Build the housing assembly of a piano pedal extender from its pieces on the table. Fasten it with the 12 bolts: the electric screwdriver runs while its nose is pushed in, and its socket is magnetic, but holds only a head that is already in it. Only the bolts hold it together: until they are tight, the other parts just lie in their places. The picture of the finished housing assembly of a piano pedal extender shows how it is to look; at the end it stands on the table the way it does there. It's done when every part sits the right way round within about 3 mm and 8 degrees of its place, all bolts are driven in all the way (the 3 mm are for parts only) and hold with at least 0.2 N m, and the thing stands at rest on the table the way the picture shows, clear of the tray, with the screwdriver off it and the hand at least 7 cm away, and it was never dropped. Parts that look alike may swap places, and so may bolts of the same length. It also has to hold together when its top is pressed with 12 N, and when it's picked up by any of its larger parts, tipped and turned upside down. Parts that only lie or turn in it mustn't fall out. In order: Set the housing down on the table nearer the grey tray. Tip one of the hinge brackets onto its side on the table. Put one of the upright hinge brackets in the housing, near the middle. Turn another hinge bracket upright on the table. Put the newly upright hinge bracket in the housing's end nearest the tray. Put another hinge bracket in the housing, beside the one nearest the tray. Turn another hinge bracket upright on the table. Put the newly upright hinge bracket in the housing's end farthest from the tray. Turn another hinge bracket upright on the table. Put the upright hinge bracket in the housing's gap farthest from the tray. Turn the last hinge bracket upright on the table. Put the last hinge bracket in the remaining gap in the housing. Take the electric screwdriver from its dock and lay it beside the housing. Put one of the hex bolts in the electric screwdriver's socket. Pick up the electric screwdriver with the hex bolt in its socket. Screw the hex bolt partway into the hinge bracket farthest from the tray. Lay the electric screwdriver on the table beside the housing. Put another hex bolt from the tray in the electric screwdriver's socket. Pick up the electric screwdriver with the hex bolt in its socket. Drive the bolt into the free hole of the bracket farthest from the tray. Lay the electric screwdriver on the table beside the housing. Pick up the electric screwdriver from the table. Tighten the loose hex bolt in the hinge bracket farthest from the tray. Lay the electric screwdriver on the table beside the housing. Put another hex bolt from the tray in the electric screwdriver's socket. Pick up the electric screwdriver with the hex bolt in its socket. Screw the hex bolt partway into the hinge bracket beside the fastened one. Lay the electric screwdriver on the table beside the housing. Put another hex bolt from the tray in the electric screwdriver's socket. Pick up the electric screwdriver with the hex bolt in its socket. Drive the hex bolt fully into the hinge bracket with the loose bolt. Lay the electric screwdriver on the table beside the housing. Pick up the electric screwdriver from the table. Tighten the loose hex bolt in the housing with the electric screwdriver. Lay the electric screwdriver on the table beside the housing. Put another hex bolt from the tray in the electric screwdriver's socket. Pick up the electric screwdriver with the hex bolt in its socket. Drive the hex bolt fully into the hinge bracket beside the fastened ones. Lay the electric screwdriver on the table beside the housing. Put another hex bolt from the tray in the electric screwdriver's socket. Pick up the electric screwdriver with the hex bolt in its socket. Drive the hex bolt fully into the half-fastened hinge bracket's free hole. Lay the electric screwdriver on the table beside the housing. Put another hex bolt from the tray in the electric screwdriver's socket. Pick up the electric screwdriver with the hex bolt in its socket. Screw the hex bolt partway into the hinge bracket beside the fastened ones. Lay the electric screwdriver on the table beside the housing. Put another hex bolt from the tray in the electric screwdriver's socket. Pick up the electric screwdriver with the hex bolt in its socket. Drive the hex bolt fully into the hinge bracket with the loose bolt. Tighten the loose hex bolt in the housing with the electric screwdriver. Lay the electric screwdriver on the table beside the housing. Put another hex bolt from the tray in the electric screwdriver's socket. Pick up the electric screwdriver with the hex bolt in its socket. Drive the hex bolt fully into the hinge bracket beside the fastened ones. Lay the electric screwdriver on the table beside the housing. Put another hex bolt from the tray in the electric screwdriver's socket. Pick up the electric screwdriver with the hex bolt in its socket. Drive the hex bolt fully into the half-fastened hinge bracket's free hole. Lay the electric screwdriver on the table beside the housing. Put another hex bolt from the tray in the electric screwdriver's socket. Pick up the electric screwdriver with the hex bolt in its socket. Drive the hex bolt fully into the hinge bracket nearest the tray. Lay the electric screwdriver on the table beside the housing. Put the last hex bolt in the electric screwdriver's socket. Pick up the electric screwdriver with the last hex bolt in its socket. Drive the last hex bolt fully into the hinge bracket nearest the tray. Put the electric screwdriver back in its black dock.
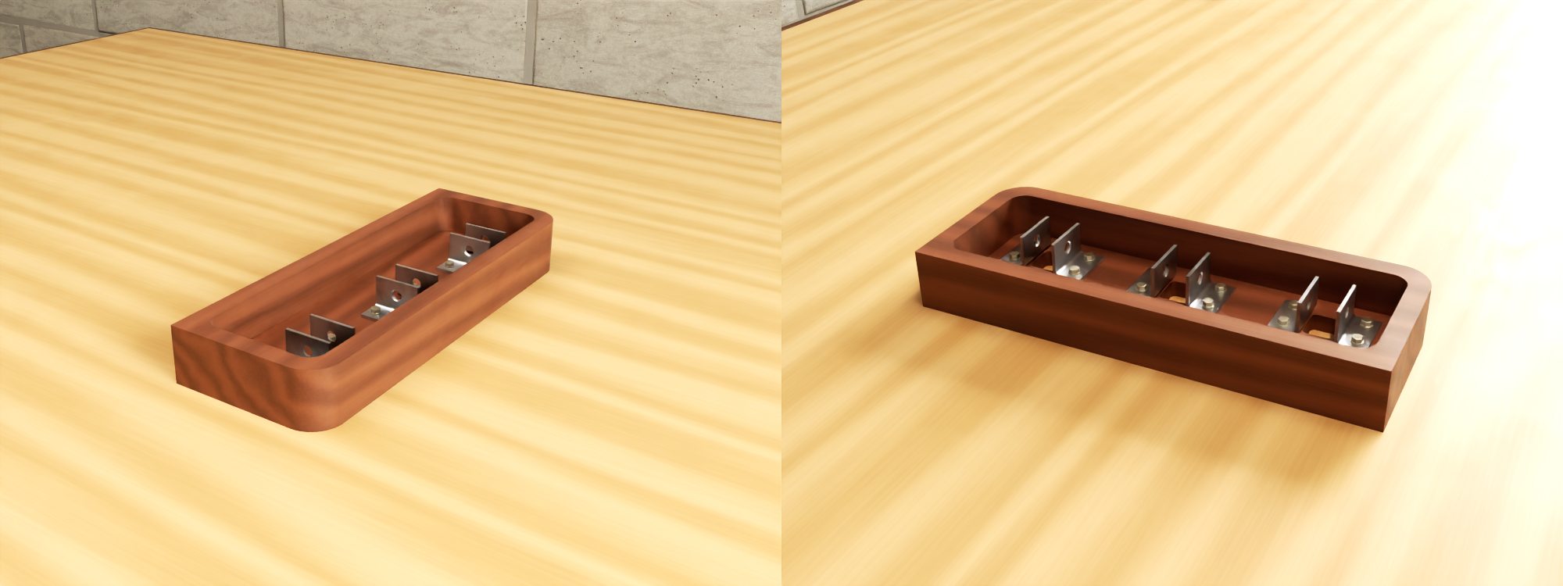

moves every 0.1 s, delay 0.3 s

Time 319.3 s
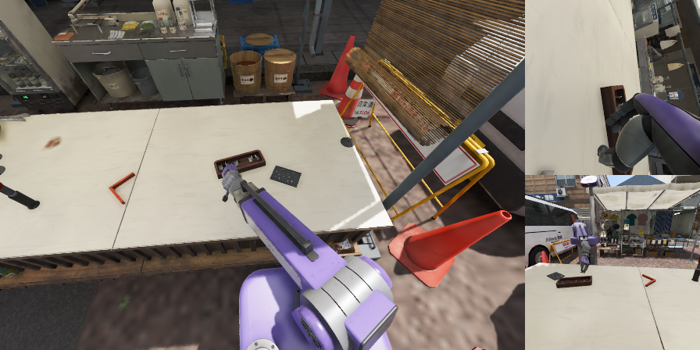C554 R468712395535586538423502564030t515521622i523568623m506564623r492531578l482532570e487657340 E495554

R500498504489462504500t501515495i499490498m500492497r500499496l501500497
R504499496488461503500t502520491i498488497m500489495l502499496
R508500489487461502500t502515495i499492498m500493497r500499496
R510500487487461500500t499491504i501507502m500507503r500500499l501500500
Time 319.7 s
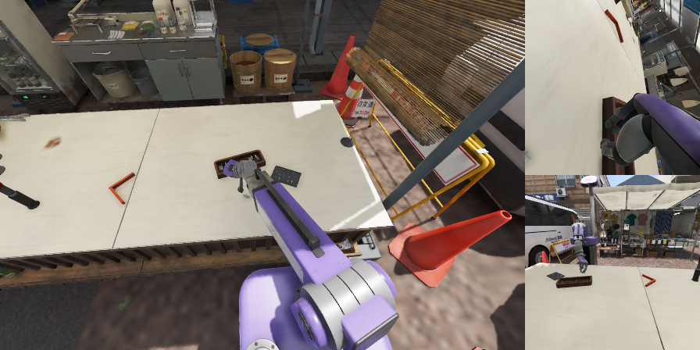C554 R467711399513591539404501528016t515531622i523562623m506561623r492531578l482532570e498655353 E495554

R510500486487461498500t499489506r499501503l500501502
R509501485488461496500m500508503
R509501484488461494500l500501502
R510502483489462493500t500499500l500501502
